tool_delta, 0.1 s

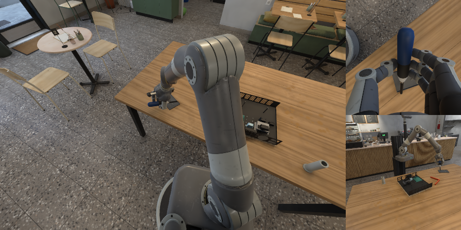R -90 697 569, -26 95 15, -36 -24 90, 25, tips 0 -24 175, 30 24 177, 0 25 177, -30 24 178. Base. Head 12 56. Camera 787, 0 83 56, 100 0 0

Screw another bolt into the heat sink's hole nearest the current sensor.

R501502485500500500485t500523491i500488496m500487496r500485495 B500500500
